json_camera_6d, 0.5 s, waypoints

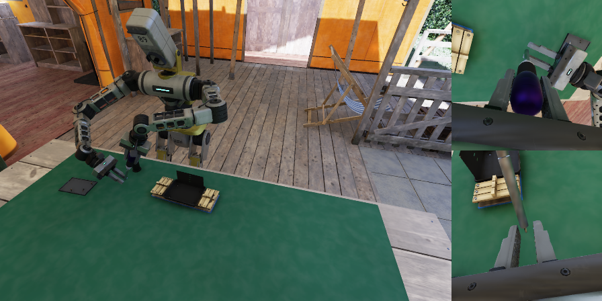R -487 137 1105, 77 61 17, -27 56 -78, 20. L -408 37 1007, -44 65 62, -89 -41 -21, 35. Base. Camera 852, 2 -81 -59
{"right": {"position": [-0.487, 0.137, 1.105], "rotation": [0.573, -0.560, -0.598, -0.268, 0.562, -0.783], "gripper": 0.020}, "left": {"position": [-0.408, 0.037, 1.007], "rotation": [-0.121, 0.641, -0.758, -0.888, -0.412, -0.206], "gripper": 0.035}, "base": [0.000, 0.000, 0.000]}

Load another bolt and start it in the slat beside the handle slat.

{"right": {"position": [-0.511, 0.121, 1.100], "rotation": [0.588, -0.519, -0.620, -0.287, 0.583, -0.760], "gripper": 0.020}, "left": {"position": [-0.388, 0.019, 0.989], "rotation": [-0.119, 0.634, -0.764, -0.895, -0.402, -0.194], "gripper": 0.000}, "base": [0.000, 0.000, 0.000]}
